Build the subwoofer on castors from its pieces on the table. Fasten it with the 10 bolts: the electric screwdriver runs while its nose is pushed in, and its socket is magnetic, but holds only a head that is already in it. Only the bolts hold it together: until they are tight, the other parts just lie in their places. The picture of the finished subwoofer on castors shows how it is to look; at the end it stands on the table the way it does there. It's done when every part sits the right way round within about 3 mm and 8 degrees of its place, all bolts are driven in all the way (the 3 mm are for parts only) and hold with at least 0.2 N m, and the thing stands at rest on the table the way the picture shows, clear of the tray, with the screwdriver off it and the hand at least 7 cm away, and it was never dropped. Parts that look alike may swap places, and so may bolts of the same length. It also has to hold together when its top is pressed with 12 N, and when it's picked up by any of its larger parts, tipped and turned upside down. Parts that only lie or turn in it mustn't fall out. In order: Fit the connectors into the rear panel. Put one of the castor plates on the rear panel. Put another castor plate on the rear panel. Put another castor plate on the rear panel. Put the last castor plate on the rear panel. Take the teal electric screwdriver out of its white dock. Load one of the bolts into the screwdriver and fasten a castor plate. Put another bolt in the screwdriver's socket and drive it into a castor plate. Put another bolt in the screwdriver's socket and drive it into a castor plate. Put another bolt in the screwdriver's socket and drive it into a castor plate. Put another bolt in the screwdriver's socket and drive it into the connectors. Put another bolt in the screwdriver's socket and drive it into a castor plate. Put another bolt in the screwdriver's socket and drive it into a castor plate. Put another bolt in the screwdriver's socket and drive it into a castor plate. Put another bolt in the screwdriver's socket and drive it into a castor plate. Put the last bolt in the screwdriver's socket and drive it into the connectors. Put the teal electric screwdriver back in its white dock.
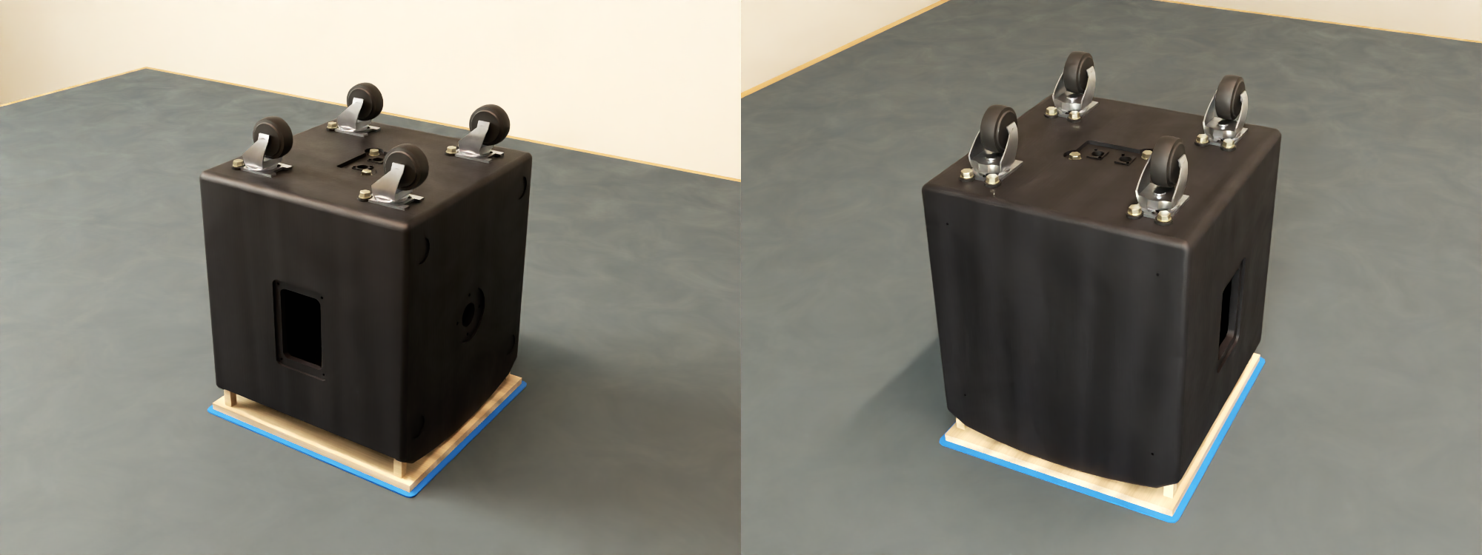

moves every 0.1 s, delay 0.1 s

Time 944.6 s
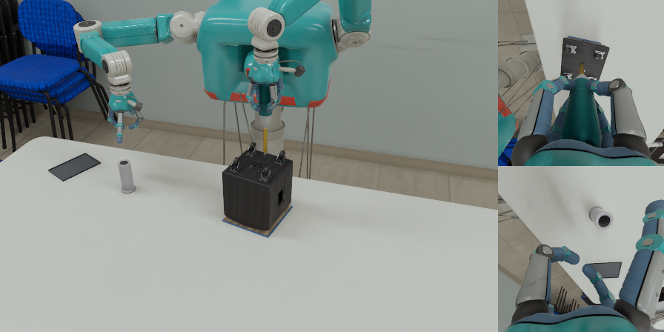C533 R403682589499600500400499500011t500488611i596500608m500512611r406500610e367629651 L511640542500600500545500411026t500520622i520500622m500480622r479500622e566559580

L501511502i458503463m502540467r540503466
L501513502i458503463m502540467r540503466
L500513502i458503463m502540467r540503466
L500509501i458503463m502540467r540503466
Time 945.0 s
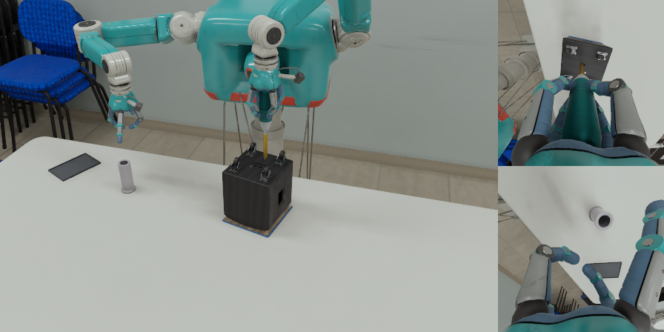C533 R403682589499600500400499500011t500488611i596500608m500512611r406500610e367629651 L511646543500600500545500411026t500520622i520500622m500480622r479500622e565561579

L500505501i458503463m502540467r540503466
Li458503463m502540467r540503466
Li458503463m502540467r540503466
L500497501i458503463m502540467r540503466
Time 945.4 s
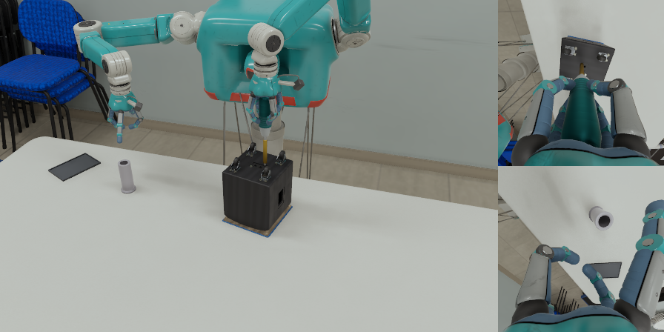C533 R403682589499600500400499500011t500488611i596500608m500512611r406500610e367629651 L511649543500600500545500411026t500520622i520500622m500480622r479500622e564562578

Li458503463m502540467r540503466
Li458503463m502540467r540503466
Li458503463m502540467r540503466
Li458503463m502540467r540503466
Li458503463m502540467r540503466
Li458503463m502540467r540503466
Li458503463m502540467r540503466
Li458503463m502540467r540503466
Li458503463m502540467r540503466
Li458503463m502540467r540503466
Li458503463m502540467r540503466
Li458503463m502540467r540503466
Li458503463m502540467r540503466
Li458503463m502540467r540503466
Li458503463m502540467r540503466
Li458503463m502540467r540503466
L500499501i458503463m502540467r540503466
L500500501i458503463m502540467r540503466
L500502500i458503463m502540467r540503466
L500503500i458503463m502540467r540503466
